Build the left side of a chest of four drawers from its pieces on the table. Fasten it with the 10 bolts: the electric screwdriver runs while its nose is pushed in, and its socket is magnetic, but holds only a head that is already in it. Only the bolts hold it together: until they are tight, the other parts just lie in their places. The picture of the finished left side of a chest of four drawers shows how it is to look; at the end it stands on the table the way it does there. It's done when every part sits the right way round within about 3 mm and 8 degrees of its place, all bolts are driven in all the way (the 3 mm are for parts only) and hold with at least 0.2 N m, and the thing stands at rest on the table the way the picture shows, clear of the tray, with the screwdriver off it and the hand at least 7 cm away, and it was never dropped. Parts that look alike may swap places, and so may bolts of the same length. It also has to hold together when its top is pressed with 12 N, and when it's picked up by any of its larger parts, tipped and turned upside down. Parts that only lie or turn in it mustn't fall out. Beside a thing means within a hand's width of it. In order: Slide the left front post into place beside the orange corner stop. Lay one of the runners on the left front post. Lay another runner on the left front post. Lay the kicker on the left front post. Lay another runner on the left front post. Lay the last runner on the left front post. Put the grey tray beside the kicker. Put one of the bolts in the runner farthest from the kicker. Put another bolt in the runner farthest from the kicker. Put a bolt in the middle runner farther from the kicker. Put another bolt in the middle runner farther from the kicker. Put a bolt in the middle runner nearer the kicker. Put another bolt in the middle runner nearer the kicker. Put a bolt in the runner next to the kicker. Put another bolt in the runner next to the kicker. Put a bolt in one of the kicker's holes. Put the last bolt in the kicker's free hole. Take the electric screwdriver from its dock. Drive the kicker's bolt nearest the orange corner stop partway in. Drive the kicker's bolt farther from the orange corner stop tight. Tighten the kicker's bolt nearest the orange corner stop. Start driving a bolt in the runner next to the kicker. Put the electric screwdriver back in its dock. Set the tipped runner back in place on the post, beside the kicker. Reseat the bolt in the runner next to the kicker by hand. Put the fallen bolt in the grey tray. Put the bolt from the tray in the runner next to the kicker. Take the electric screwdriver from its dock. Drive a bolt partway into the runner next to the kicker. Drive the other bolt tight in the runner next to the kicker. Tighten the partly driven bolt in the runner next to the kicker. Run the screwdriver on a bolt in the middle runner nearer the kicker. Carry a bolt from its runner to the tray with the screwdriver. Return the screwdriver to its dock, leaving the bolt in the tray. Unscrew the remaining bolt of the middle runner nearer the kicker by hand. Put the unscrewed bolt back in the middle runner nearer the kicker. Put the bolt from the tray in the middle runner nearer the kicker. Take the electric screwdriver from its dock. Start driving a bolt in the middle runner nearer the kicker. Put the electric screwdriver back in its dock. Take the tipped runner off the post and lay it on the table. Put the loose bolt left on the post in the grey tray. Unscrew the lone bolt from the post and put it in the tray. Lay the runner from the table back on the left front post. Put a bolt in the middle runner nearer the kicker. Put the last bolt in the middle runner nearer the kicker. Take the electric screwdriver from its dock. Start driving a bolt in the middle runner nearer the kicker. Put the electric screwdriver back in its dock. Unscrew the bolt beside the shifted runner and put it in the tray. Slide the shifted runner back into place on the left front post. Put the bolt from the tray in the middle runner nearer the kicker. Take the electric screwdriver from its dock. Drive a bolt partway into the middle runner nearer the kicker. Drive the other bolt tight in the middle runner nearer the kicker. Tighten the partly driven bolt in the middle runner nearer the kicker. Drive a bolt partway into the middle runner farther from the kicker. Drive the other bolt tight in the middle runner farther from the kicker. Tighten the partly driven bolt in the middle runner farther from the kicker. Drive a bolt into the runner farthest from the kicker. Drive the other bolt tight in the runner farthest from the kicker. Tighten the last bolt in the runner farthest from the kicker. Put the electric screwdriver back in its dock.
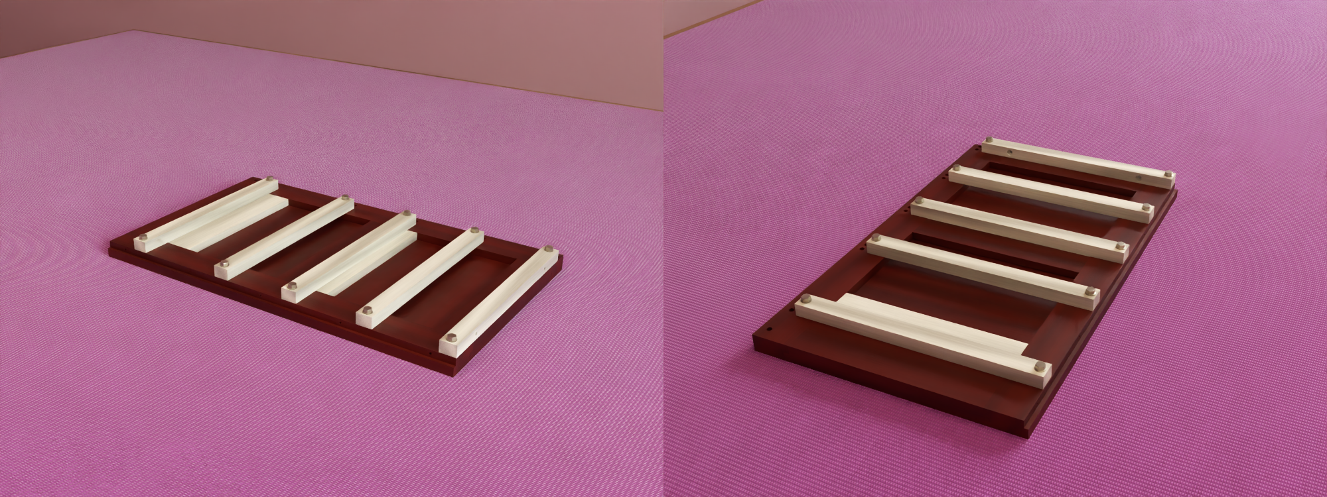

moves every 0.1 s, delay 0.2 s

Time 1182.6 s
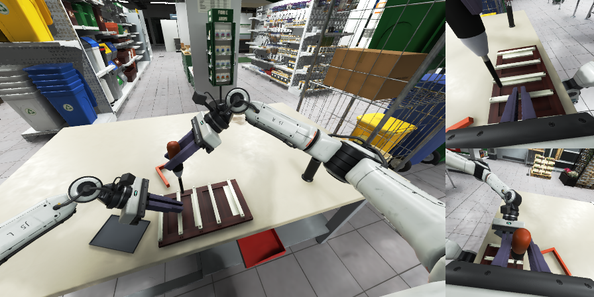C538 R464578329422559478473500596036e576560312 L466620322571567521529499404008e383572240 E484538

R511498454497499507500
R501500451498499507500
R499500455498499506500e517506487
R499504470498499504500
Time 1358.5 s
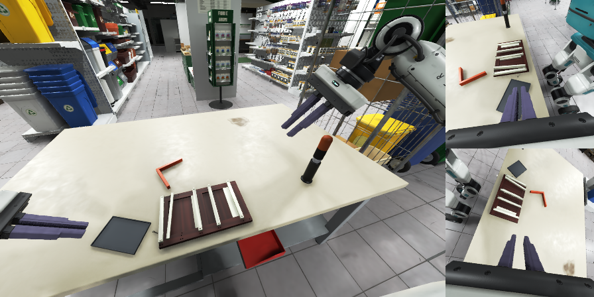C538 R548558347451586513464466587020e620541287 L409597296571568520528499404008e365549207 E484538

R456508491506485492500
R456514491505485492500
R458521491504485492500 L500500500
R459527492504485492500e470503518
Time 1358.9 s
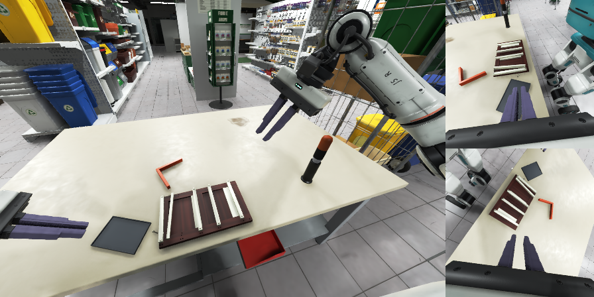C538 R528560344460591511441466573020e607541300 L409597296571568520528499404008e365549207 E484538

R460529492503485493500
R460530492503486493500
R460531493503486493500
R460530493503485493500
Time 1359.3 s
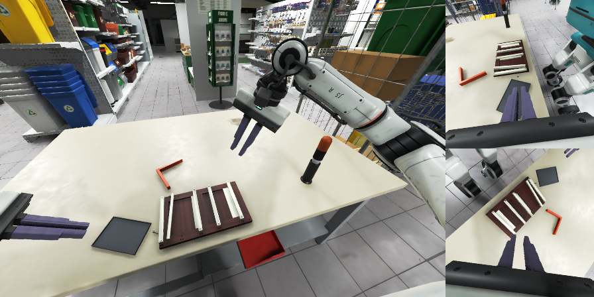C538 R510573341470595507422471556020e593543308 L409598296571568520528499404008e365550207 E484538

R460530492502485493500
R460530492502485493500
R460530493502485494500
R459530493501485494500
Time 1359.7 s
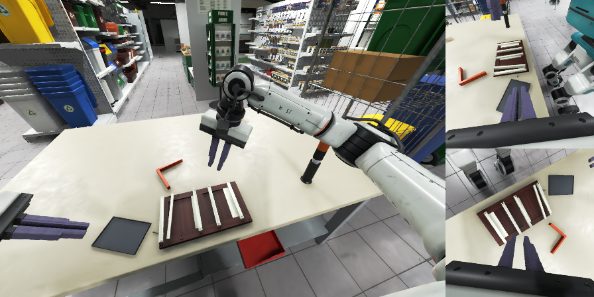C538 R492586338480598504409480536020e576546314 L409598296571568520528499404008e365550207 E484538

R459530493501485494500
R460530492501485494500
R461530492500485494500
R461530492500485494500
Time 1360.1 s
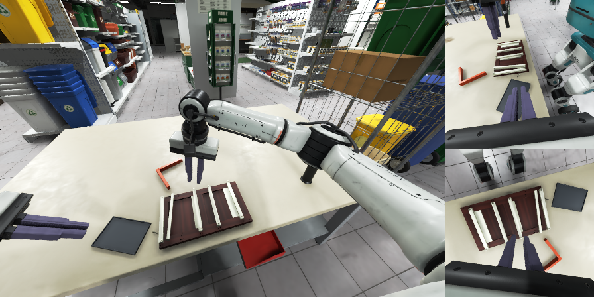C538 R474599335489599502401489513020e556548316 L409598296571568520528499404008e365550207 E484538

R461530492500485494500
R467529493500487495500
R477527496500492497500
R488524499500496499500
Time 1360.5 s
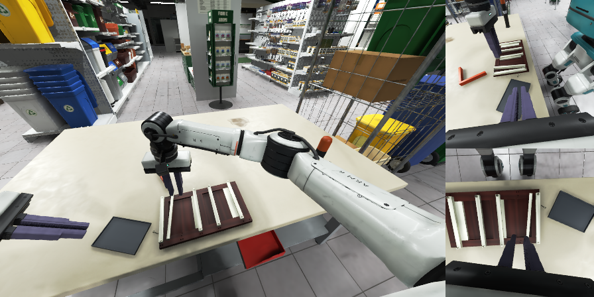C538 R457613332500600499400499491020e533550312 L409598296571568520528499404008e365550207 E484538

R495520500
R498514500
R499507500
hold
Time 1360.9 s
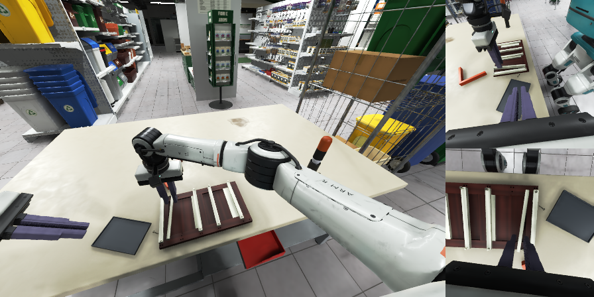C538 R453622331502600499401502485020e523553307 L409598296571568520528499404008e365550207 E484538

R500500500500499500500
hold
R500499500500500500500
hold
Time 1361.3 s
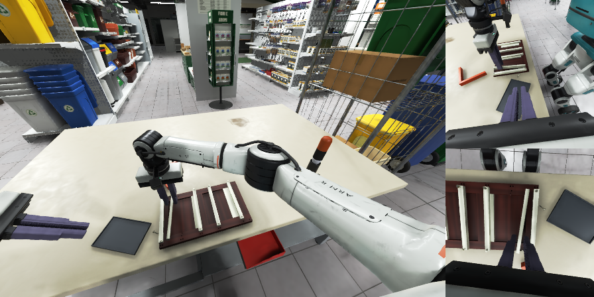C538 R452623331502600499401501484020e523554306 L409598296571568520528499404008e365550207 E484538

hold
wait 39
R500503500
R500506500
R500508499
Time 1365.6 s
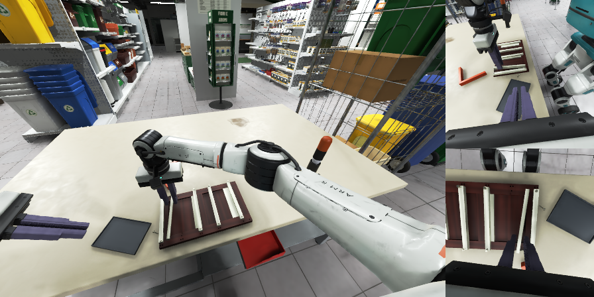C538 R452623331502600499401501484020e523553307 L409598296571568520528499404008e365550207 E484538

R499508499
R499506499
hold
hold
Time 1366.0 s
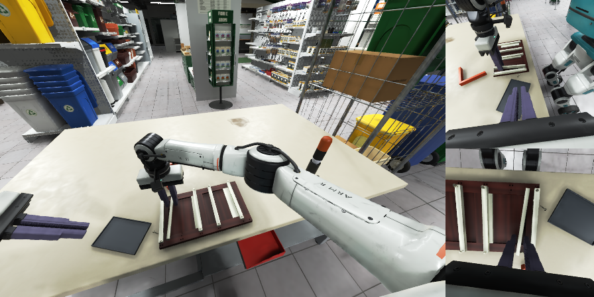C538 R452626331502600499401501484020e523555306 L409598296571568520528499404008e365550207 E484538

R501500500500500500480
hold
hold
hold
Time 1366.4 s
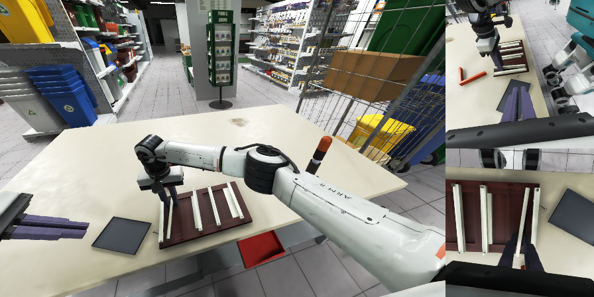C538 R452627331502600499401501484020e523555306 L409598296571568520528499404008e365550207 E484538

hold
hold
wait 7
L500500500500500500526
R500493500 L504499502498498500500
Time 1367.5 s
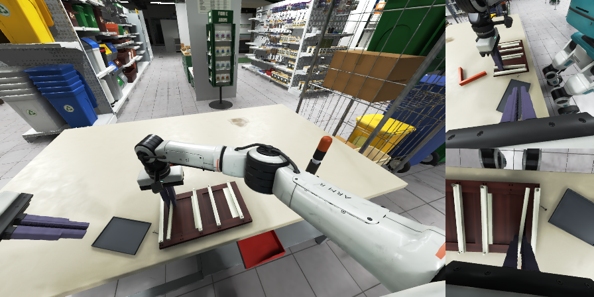C538 R452627331502600499401501484009e523555306 L409598296571568520528499404008e365550207 E484538

R500484500500500501500 L509497505495497500500
R502476500501501504500 L516495508491495501500
R505473500501503507500 L523494511487493502500
R509478500502505511500 L528493512485491502500
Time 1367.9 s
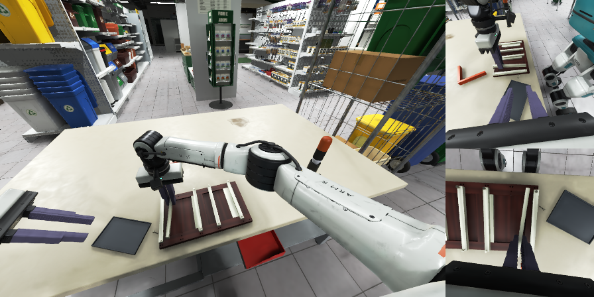C538 R453622331500600499401500485009e524554307 L412597298570569518531494405034e365550209 E484538

R512487500502506514500 L528492513485490502500
R513492499502506516500 L529492512485490502500
R513492499502507517500 L529491513485490502500
R513492498501507518500 L529491513485490503500
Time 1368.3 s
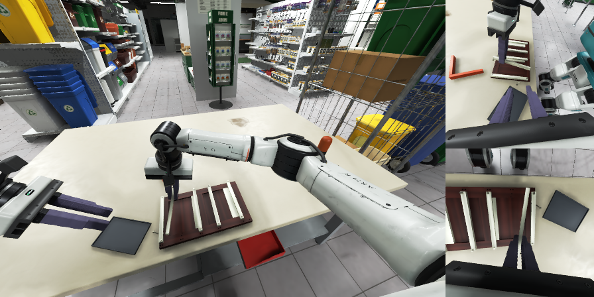C538 R457614331482598504402483492009e540554313 L424594303566575511543475414034e367552218 E484538

R514492499501506518500 L529491513485490503500
R514491499501506518500 L529492513486489503500
R514491498500506518500 L528492513486489504500
R514491498500506518500 L528491513486489504500
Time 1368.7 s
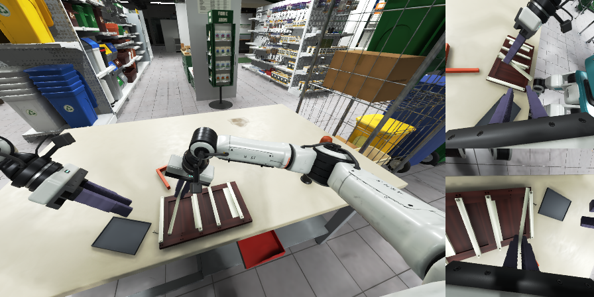C538 R463610330457590511410457501009e563560313 L437591309561579503557459429034e370553233 E484538

R514490500500505518500 L528491513486489504500
R514490500500505518500 L529492513486489505500
R515490499499505518500 L529492513487488505500
R515490498499504518500 L528492513488488505500
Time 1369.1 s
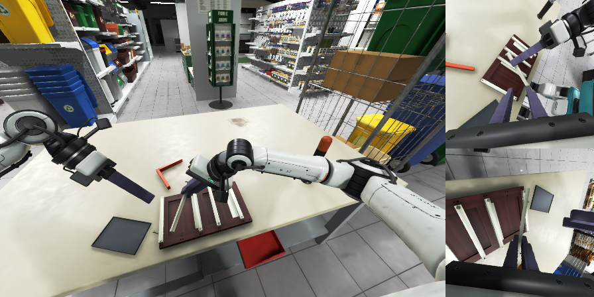C538 R469606329436575516425434507009e583566307 L449587315556583495570450449034e377551248 E484538

R513490498499504518500 L527493512488489505500
R510492499499503514500 L525498510490491505500
R507495500499502509500 L522504506493494504500
R504497500500501505500 L517509503496496502500
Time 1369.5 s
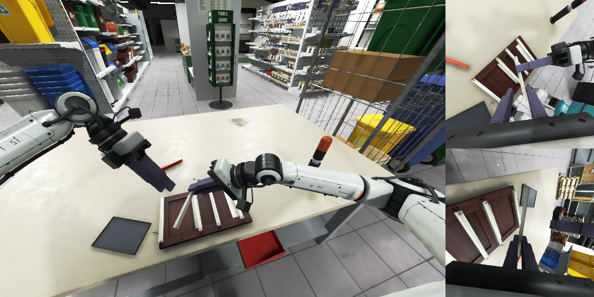C538 R475602328420556520445417513009e600570296 L461585320550586488581449472034e387547262 E484538

L514514500498497501500
L511516499e502504501
L509514499
L505509499
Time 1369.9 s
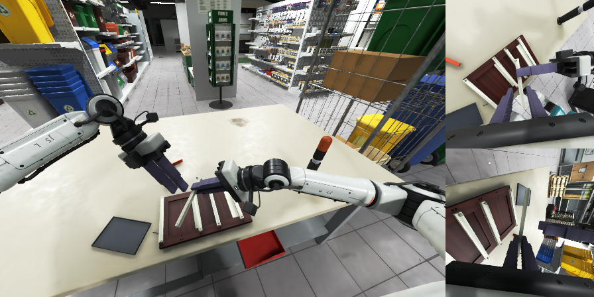C538 R477601328416551521451414513009e605570292 L468589321548587485584450480034e394547268 E484538

L502504499
L500501500
hold
hold
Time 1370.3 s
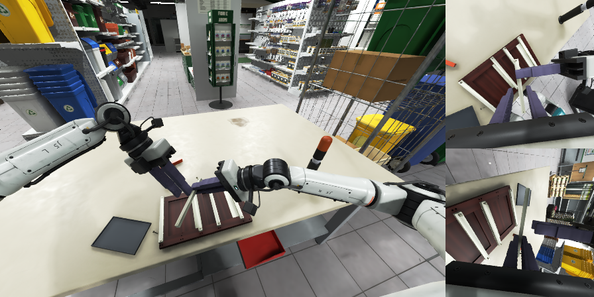C538 R477601328416551521451414513009e605570292 L470593320548587486584450479034e394548268 E484538

hold
hold
hold
hold
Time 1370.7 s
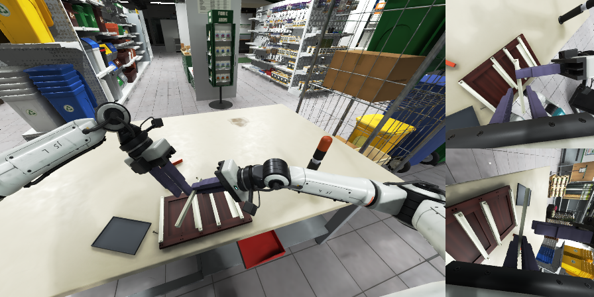C538 R477601328417551521451414513009e605570292 L470593320548587486584450479034e394548268 E484538

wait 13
L502503499
L506510498
L508515497
L509515498501500500500
L507510499
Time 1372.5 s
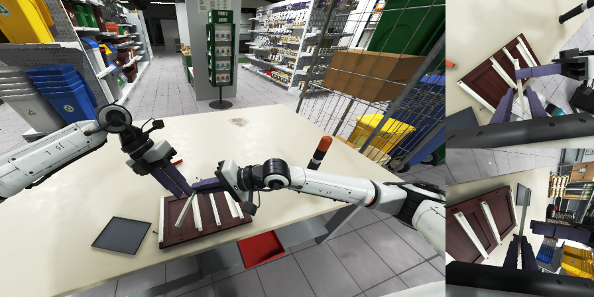C538 R477601328417551521451414513009e605570292 L471594320548587486584450479034e394549268 E484538

hold
hold
L500500500500500499466
hold
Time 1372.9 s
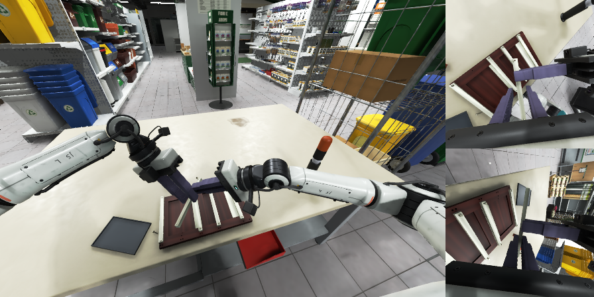C538 R477601328417551521451414513009e605570292 L474599319548587486584450479034e395551268 E484538

L500500500500500500500
hold
hold
hold
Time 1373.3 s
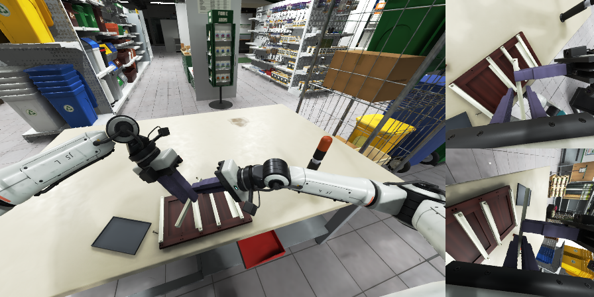C538 R477601328417551521451414513009e605570292 L474599319548586486584450479022e395551268 E484538

R500500500500500500521
hold
hold
hold
hold
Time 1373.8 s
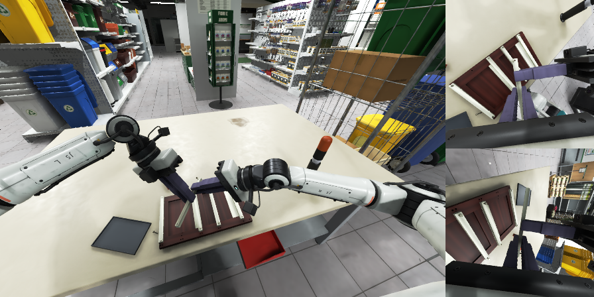C538 R477601328416551521451414513009e605570292 L474599319548586486584450479011e395551268 E484538

hold
hold
hold
hold
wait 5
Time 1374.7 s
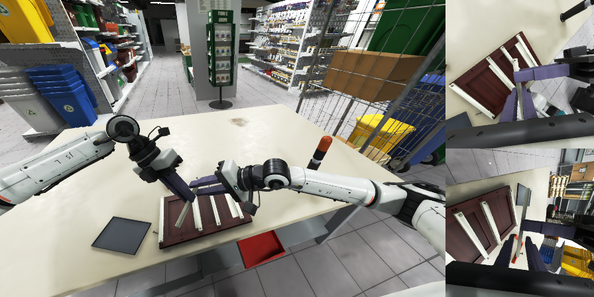C538 R477601328417551521451414513030e605570292 L474599319548587486584450479011e395551268 E484538

hold
hold
hold
hold
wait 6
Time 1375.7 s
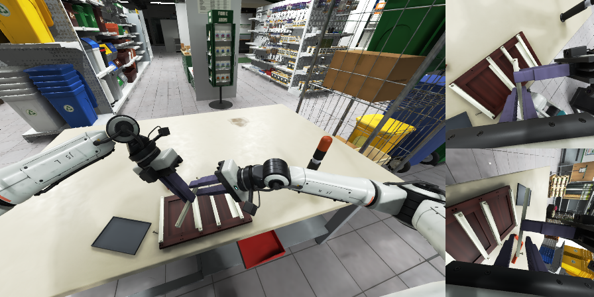C538 R477601328417551521451414513030e605570292 L474599319548587486584450479011e395551268 E484538

hold
hold
hold
hold
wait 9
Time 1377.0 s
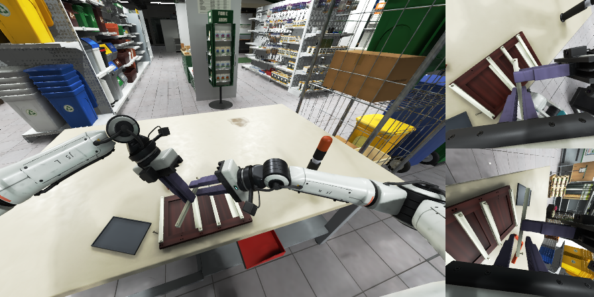C538 R477601328417551521451414513030e605570292 L474599319548587486584450479011e395551268 E484538

hold
hold
hold
hold
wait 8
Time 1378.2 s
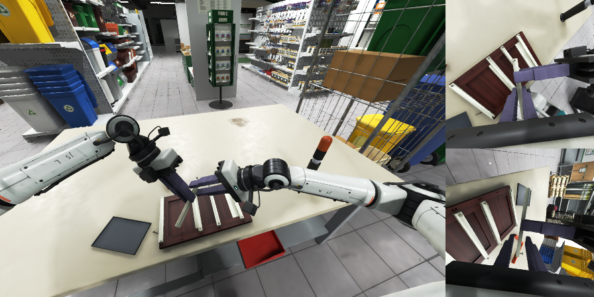C538 R477601328417551521451414513030e605570292 L474599319548587486584450479011e395551268 E484538

hold
hold
hold
hold
